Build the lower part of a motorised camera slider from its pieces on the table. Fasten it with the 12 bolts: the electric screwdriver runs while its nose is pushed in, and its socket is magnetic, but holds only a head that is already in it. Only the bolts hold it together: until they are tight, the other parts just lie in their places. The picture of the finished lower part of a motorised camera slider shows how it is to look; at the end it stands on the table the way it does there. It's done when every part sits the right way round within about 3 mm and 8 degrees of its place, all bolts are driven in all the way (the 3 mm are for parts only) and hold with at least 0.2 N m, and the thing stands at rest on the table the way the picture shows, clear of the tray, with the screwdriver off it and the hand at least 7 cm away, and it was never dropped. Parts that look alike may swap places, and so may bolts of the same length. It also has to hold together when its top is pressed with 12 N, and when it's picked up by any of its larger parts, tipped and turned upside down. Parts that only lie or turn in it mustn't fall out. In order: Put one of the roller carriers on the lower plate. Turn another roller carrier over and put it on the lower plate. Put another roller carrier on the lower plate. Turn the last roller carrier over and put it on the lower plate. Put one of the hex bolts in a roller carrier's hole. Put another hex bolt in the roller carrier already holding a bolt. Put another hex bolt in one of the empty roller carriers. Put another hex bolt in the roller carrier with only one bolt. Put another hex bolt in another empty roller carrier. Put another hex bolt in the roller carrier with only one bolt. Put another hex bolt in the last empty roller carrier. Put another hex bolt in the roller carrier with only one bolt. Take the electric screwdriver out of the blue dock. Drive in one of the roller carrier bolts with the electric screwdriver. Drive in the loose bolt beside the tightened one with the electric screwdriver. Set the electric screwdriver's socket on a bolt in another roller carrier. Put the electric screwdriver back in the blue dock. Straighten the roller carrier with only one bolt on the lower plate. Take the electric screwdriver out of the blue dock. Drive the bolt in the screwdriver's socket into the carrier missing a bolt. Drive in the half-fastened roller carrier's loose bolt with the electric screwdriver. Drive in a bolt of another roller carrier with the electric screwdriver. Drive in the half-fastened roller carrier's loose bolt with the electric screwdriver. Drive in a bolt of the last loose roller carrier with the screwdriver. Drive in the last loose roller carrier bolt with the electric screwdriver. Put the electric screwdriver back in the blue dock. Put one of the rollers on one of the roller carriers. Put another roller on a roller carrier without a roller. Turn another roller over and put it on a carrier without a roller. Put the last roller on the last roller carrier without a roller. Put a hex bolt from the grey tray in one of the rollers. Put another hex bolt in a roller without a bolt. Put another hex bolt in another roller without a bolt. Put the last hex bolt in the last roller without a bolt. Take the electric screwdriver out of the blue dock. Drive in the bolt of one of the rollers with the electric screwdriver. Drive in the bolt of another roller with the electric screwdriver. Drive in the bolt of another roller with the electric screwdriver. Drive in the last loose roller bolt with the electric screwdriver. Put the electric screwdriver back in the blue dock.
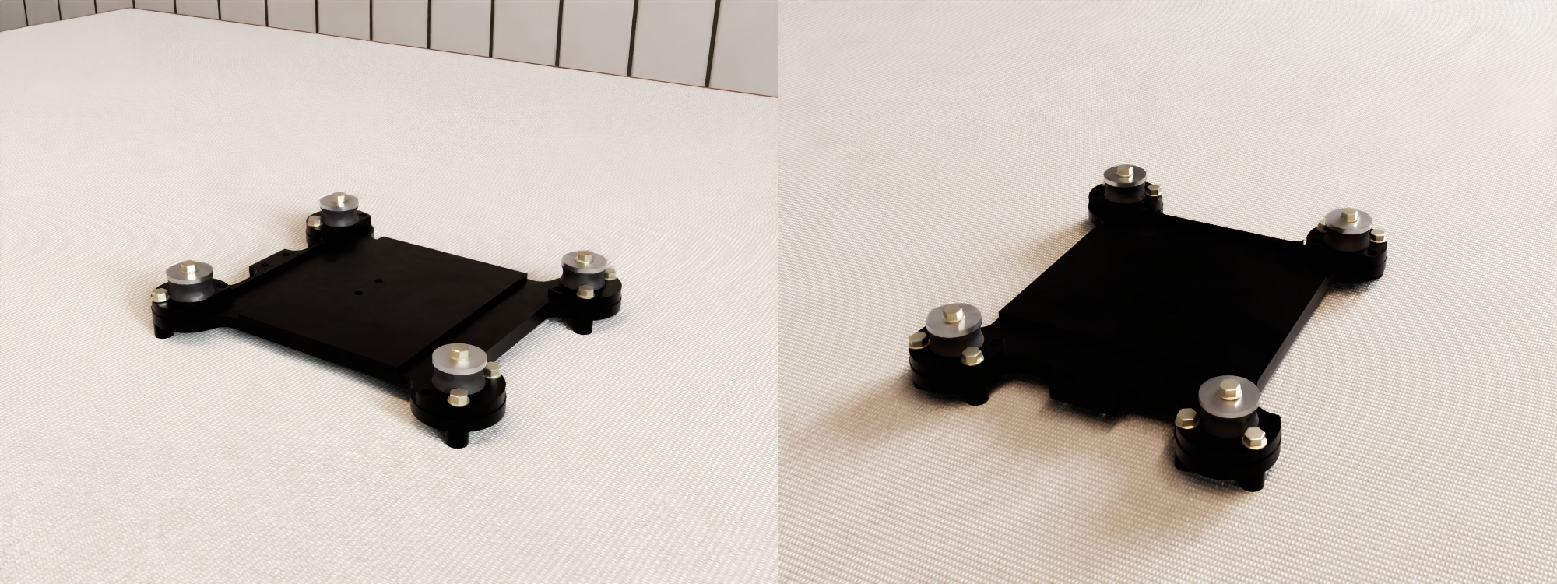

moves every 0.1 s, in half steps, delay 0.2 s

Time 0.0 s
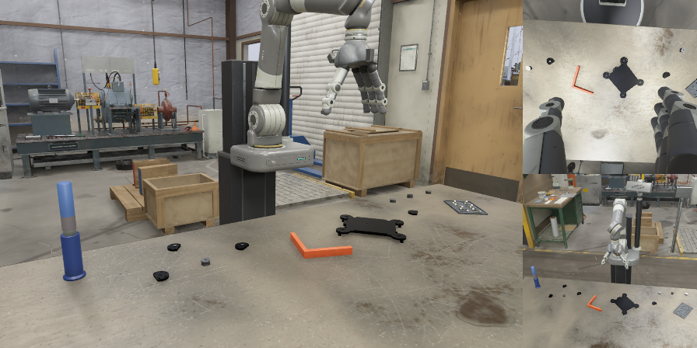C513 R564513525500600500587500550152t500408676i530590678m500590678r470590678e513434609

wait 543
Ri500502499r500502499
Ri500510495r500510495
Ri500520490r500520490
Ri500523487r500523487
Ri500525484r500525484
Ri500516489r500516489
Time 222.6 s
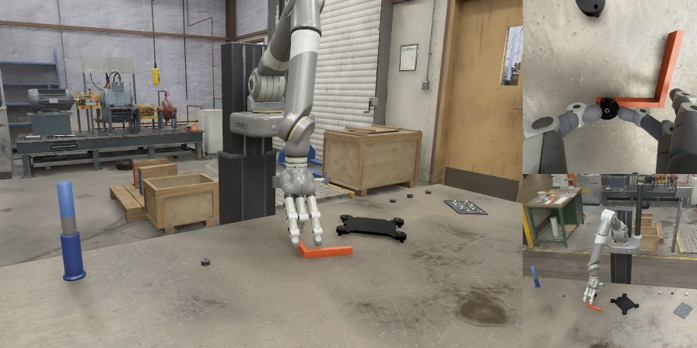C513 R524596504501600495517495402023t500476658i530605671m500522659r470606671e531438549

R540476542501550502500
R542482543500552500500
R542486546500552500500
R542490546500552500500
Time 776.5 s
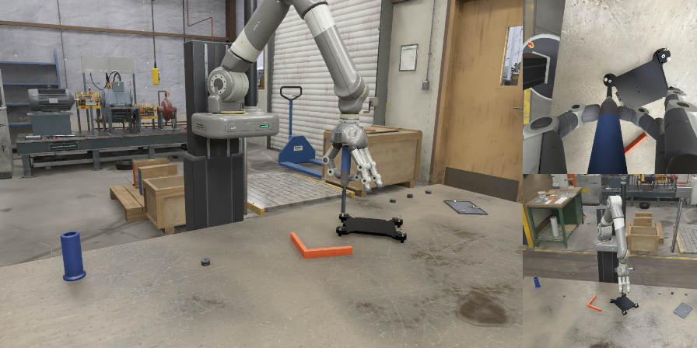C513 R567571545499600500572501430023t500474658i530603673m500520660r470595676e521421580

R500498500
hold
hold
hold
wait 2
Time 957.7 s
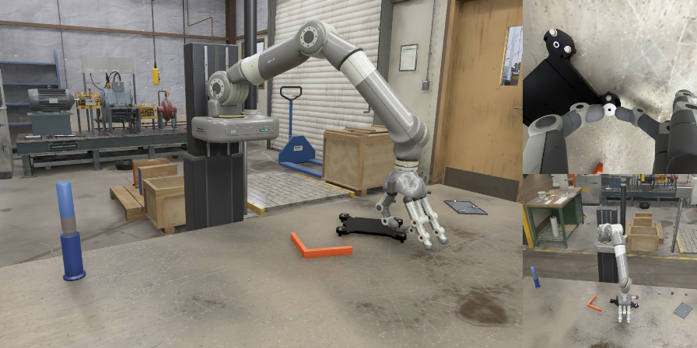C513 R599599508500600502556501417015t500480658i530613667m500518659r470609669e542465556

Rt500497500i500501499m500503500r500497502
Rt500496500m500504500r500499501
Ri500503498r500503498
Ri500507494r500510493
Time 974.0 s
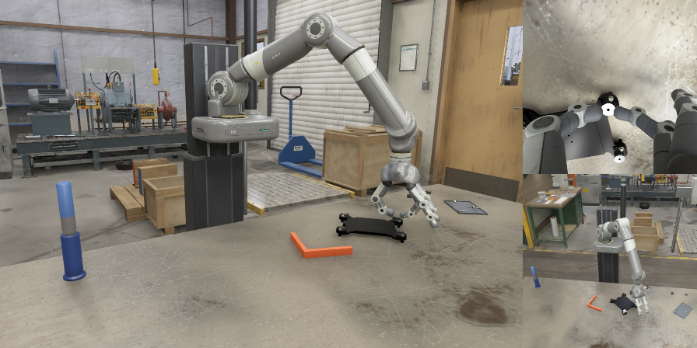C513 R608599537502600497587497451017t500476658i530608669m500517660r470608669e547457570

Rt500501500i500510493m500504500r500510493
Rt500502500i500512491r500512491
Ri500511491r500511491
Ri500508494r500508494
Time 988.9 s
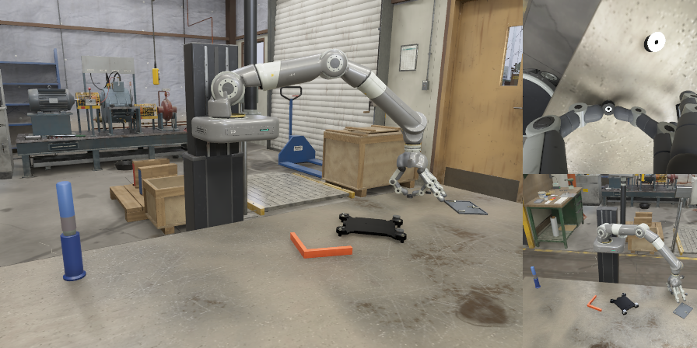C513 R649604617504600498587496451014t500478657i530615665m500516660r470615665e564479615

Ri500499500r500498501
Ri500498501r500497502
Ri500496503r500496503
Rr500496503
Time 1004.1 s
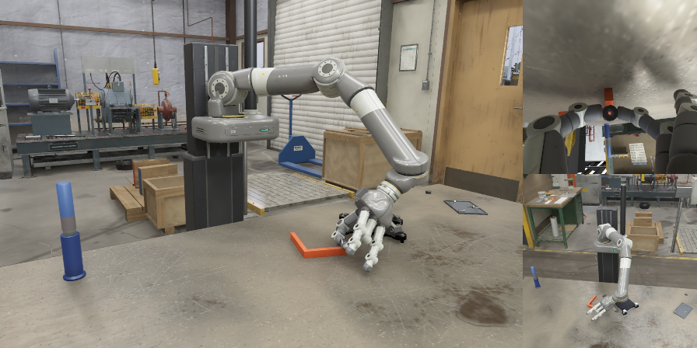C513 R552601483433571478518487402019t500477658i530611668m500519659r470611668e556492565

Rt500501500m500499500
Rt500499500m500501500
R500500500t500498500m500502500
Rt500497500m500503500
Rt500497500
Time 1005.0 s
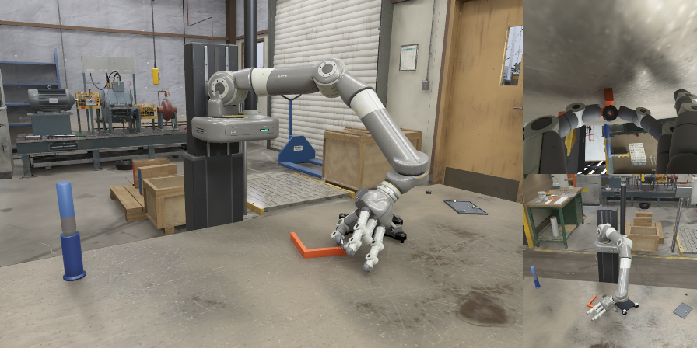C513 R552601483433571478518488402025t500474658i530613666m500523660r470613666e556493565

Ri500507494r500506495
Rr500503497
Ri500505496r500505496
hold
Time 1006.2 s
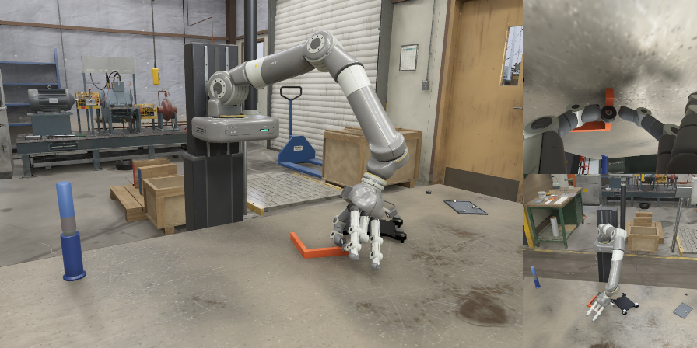C513 R552602483466593488519495402027t500474658i530625657m500524660r470625657e544469555

R500498500511498448500e395440432
R499498498511498448500e392456434
R499498498511498448500e386472434
R497500500510500453500e384486433
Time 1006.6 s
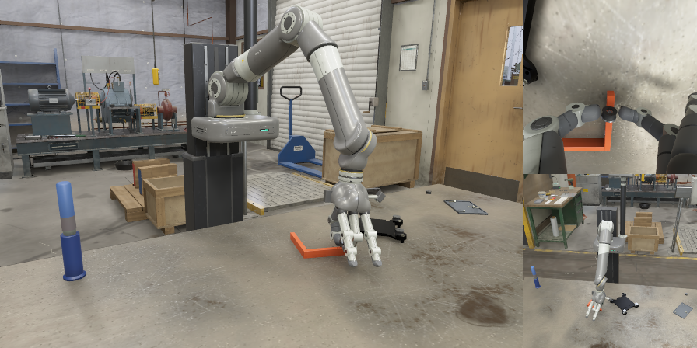C513 R553602484498600495520496402027t500474658i530625657m500524660r470625657e528458545

R497500500507500455500e378498436
R500500500505498456500e372512438
R499500498505498456500e366526440
R499500498504498455500e361540444
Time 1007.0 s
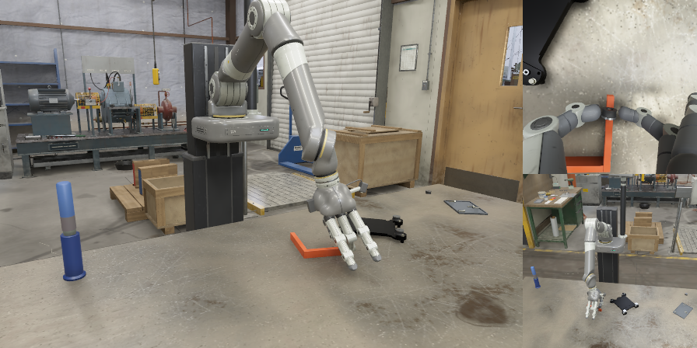C513 R554602484531595501519494402027t500474658i530625657m500524660r470625657e505454532

R497500500503496453500e359556451
R500500500502496456500
R500498500503498463500e396564473
R499498498502498472500
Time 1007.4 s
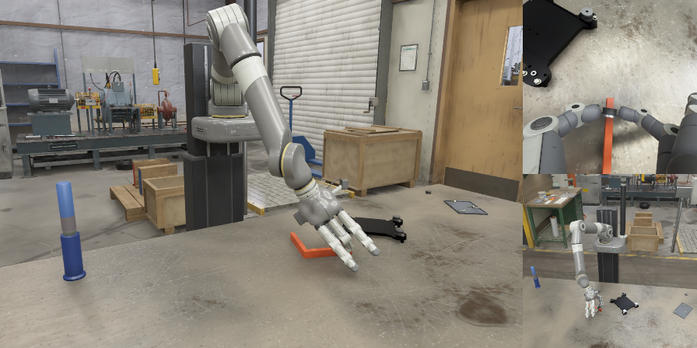C513 R554601484562578504520489403027t500474658i530625657m500524660r470625657e470465519

hold
hold
R503500500
hold
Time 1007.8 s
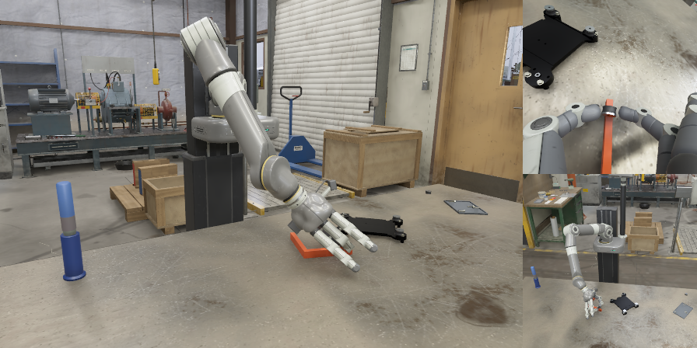C513 R555601484571570505519488403027t500474658i530625657m500524660r470625657e461471517

Rt500505500m500495500
hold
Rt500505500m500495500
Rt500504500m500495500
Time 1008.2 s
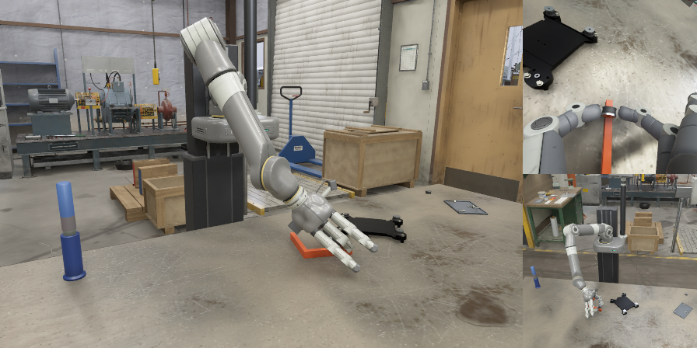C513 R555601484571570505519488403023t500475658i530625657m500522660r470625657e461472517

Rt500500499i500498501m500498499r500498501
Ri500495504m500497498r500495504
Ri500493506r500493506
Rt500502499i500493505m500496498r500493505
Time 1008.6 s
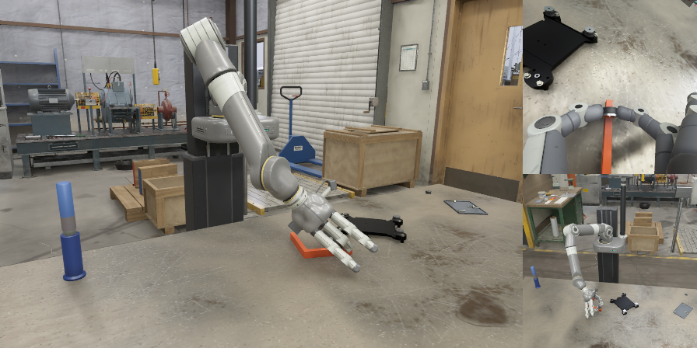C513 R555601484571570505519488403019t500478658i530623658m500520661r470623658e461472517

Ri500493506m500497499r500493506
Ri500493505r500493505
Rr500495504
hold
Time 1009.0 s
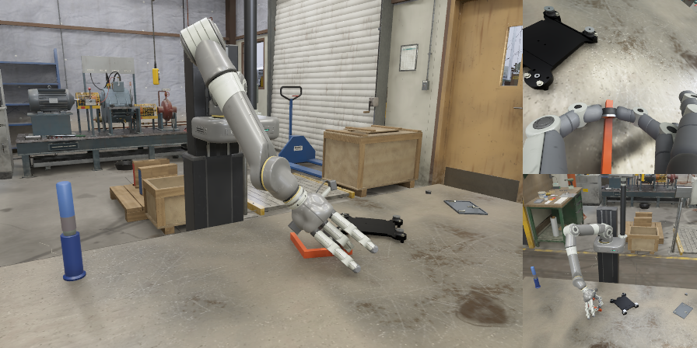C513 R555601484571570505519488403018t500477658i530616664m500519660r470616664e461472517

R500498500499502514500i500498501r500498501
R500496500499504530500
R504494502498504538500e616428533
R501494502498504541500e627436542
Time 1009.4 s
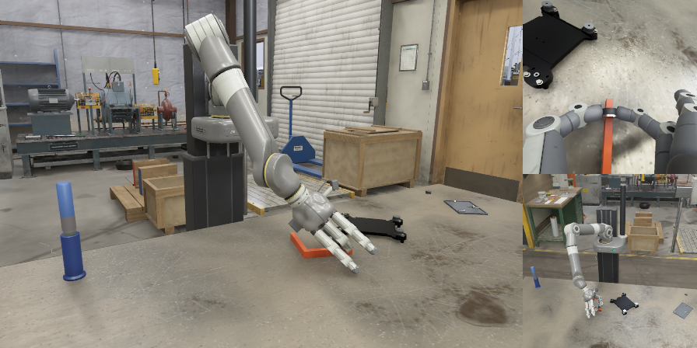C513 R554601484566575504519489402018t500478658i530611667m500519660r470611668e464469518

R499494498499504543500e632448551
R502496499496502542500e633462555
R503498500496502542500e627476558
R502498499495502544500
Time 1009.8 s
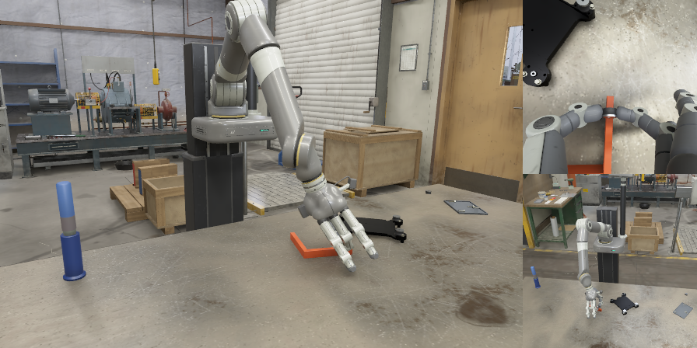C513 R554600484538593502519494402018t500478658i530610668m500519660r470611668e496454529

R502500499493502545500e622502567
R503498500490502547500e612514568
R500498500489502552500e611530569
R500498500488502554500
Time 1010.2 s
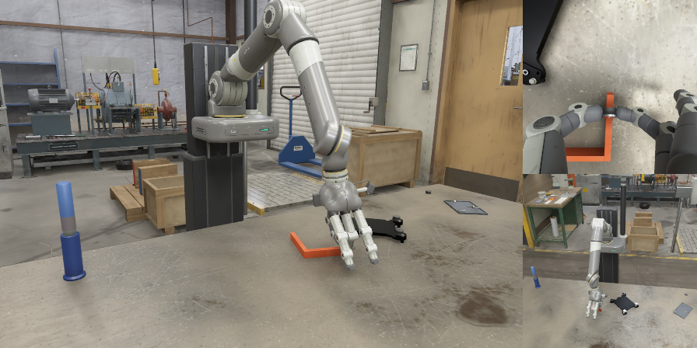C513 R553600484511599499518497402018t500478658i530610668m500519660r470611668e515454538

R502500499487502556500
R503500500484502555500
R500500500481502555500
R500500500481502552500
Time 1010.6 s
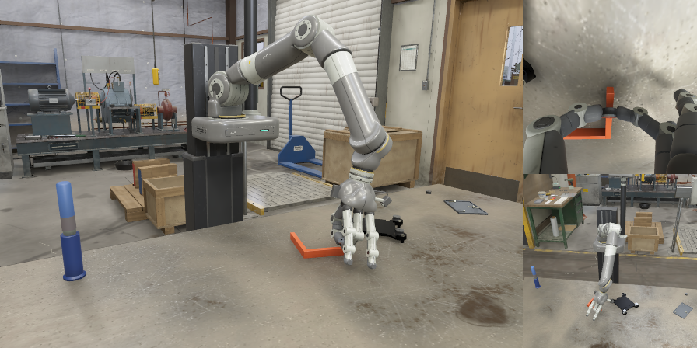C513 R552600484472596491518496402018t500478658i530610668m500519660r470611668e538463552

R502506499482502550500
R500512500482504544500
R500514503489502527500
R501510502495500512500
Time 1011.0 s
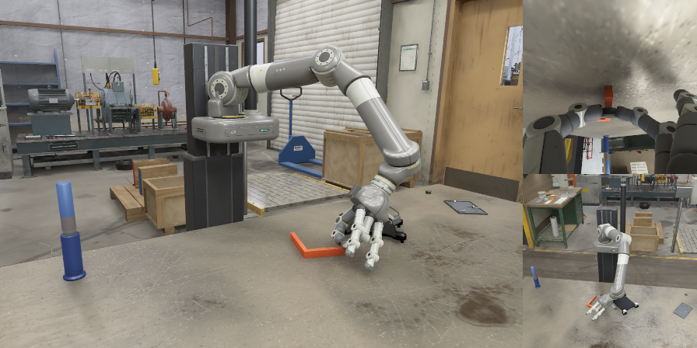C513 R552601483437575480518489402018t500478658i530610668m500519660r470611668e556489566

hold
R498502501500500503500
hold
hold
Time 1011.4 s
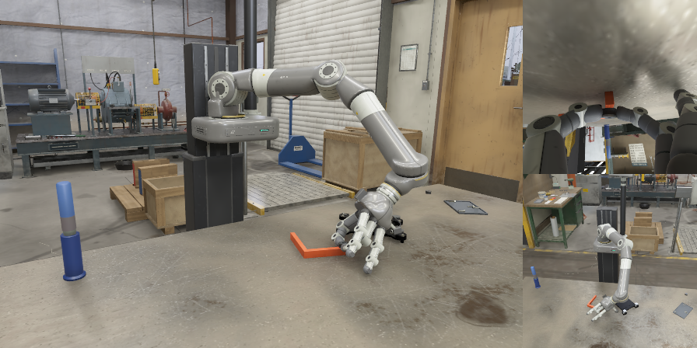C513 R552602483432571478518488402018t500478658i530610668m500519660r470611668e557495566

Rt500501500m500498500
Rm500499500
Rt500499500m500501500
Rt500497500m500502500
Rt500496500m500504500
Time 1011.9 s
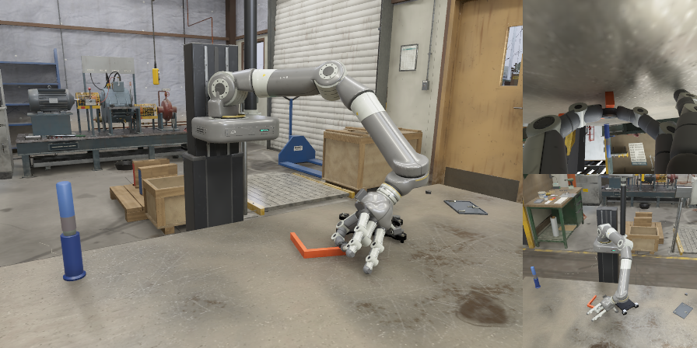C513 R552602483432570478519488402018t500478658i530610668m500519660r470611668e557495566

Rt500495500i500501499m500505500r500501499
Ri500507495m500505500r500507495
Ri500510493r500510493
Ri500510493r500510493
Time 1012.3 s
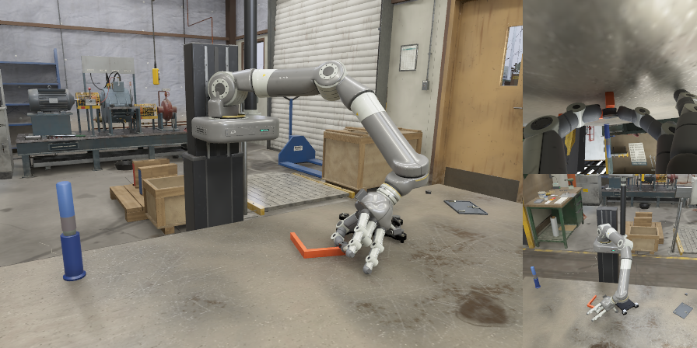C513 R551602483432570478518488402026t500474658i530611667m500523660r470611667e557495566

Ri500508494r500508494
Ri500505496
Rr500502498
Ri500501499r500501499
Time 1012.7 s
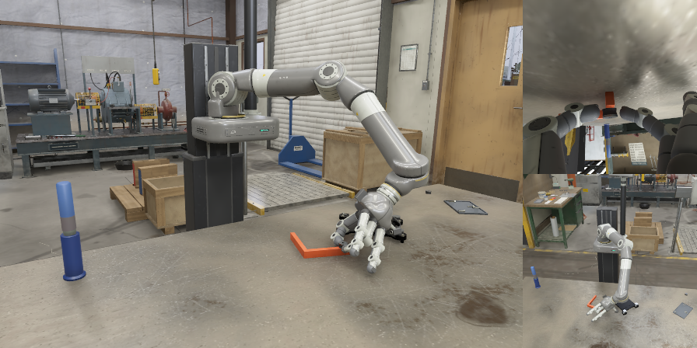C513 R551602483432570478518488402030t500472658i530623659m500526660r470623659e557495566

hold
Rr500503497
hold
hold
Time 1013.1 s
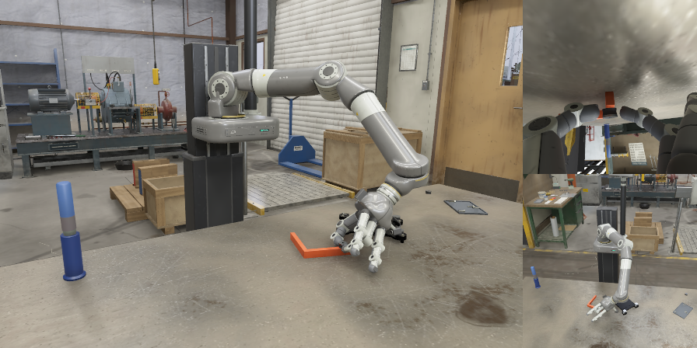C513 R551602483432570478518488402031t500472658i530624657m500526660r470622659e557495566

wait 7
R500494500504498492500
R500484500509498477500
R499472498513496463500
R497466500517496455500
R497468500517490455500
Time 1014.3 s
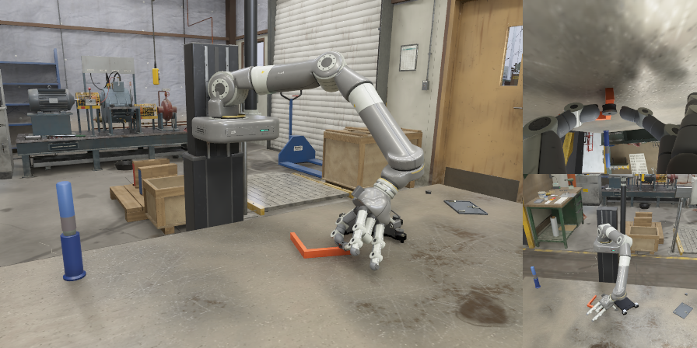C513 R552599483445581481519491402031t500472658i530624657m500526660r470622659e553481564

R496472498515476459500
R497476500514466464500t500501500m500498499r500502498
R496478498515460469500t500503499i500496503m500495498r500499500
R495482497517458470500t500505498i500493506m500492497r500495504
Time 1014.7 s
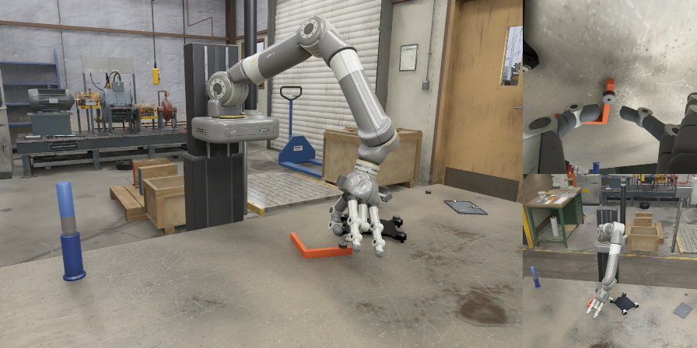C513 R552594483472595485530494405031t500472658i530624657m500526660r470622659e543462559

R493482495518458472500i500493506m500494498r500493506
R493484495516464476500t500499501i500504497m500503502r500509492
R496488495514474483500r500511491
R499494498509486489500m500505502r500509492
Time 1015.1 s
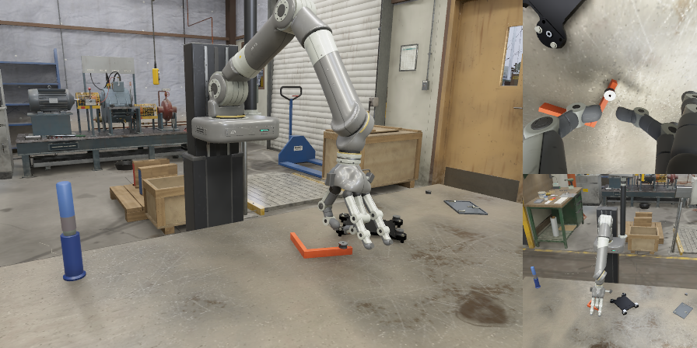C513 R552590483496600492558496418020t500476656i530618662m500519658r470614666e524449548

hold
hold
R500500500500500500500r500503497
hold
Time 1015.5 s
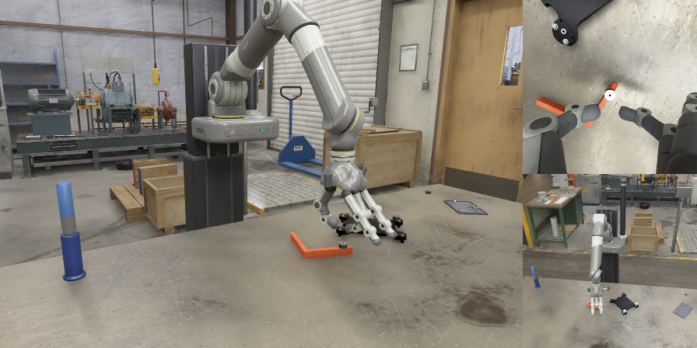C513 R552589483503600497565496424028t500473658i530624658m500524660r470622659e514447543

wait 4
R500504500
R504514502
R508524504
R508530504
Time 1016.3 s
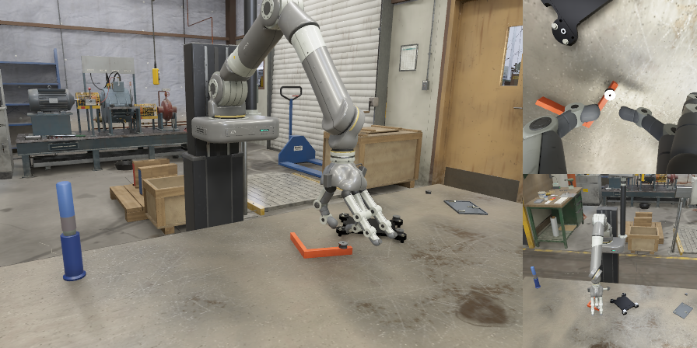C513 R552589483503600497565496424028t500473658i530624658m500524660r470622659e515448542

R507532505
R503526503
R501520502
R500516500
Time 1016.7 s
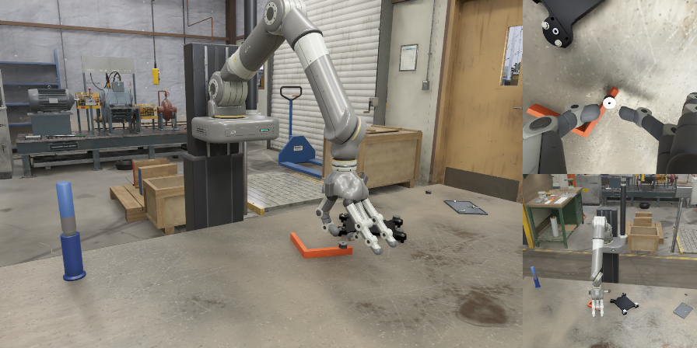C513 R553596484503600497565496424028t500473658i530624658m500524660r470622659e517452540

R502510499
R502504499
R500502500
Rt500503500m500497500r500503497
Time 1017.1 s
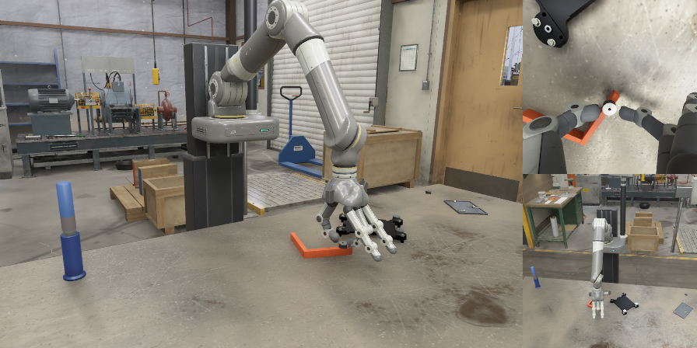C513 R553599484503600497565496424028t500473658i530624658m500524660r470622659e517454540

Rt500511500m500489500
Rt500502499i500499500m500497499r500502498
Rt500502499i500497503m500497499r500499501
Rt500502499i500495504m500498498r500497502
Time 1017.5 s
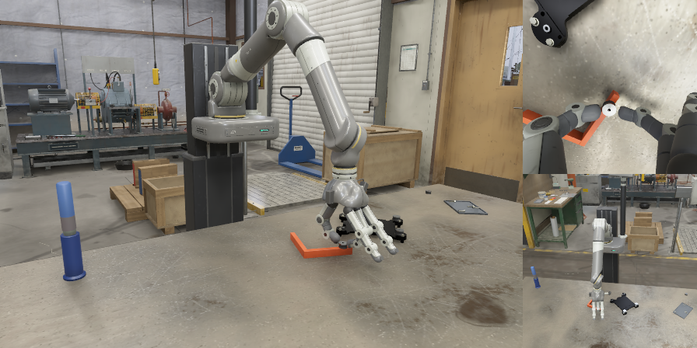C513 R553599484503600497565496424018t500477658i530624658m500519660r470621660e517454539

Ri500496503r500496503
Ri500496503
Ri500494504r500494504
Ri500494504m500498500r500494505
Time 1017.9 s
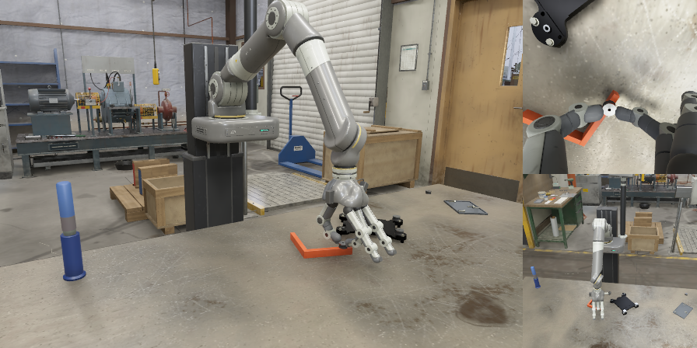C513 R553599484503600497565496424016t500479658i530618663m500518659r470618663e517454539

Ri500494504r500494504
Ri500495503r500496503
R500498500t500502499m500497499r500500499
R500484500i500497502r500499501
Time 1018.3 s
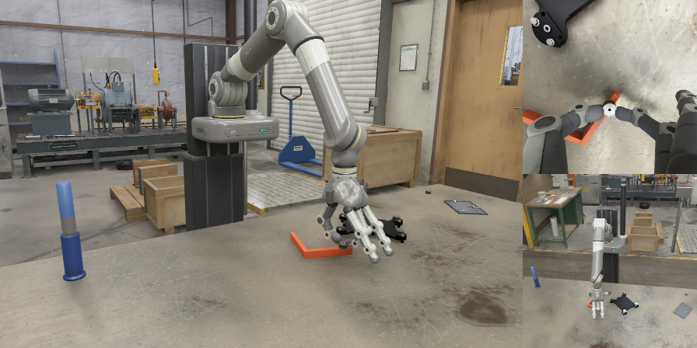C513 R553599484503600497565496424016t500479658i530612667m500518659r470613667e517454539

R501468504500496500500r500498501
R505454522501484502500r500497502
R508450540501468502500r500499500
R514462554501456502500r500499500
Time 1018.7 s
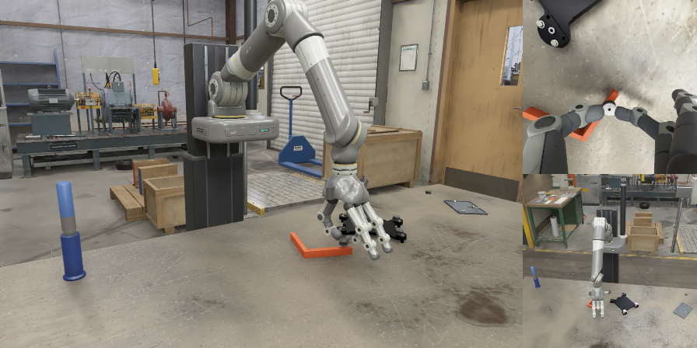C513 R554595484503600497566495425015t500479658i530608669m500518659r470610668e517451541

R518480561503448503500
R517492564503444503500
R516500565503446503500
R516506565503446503500
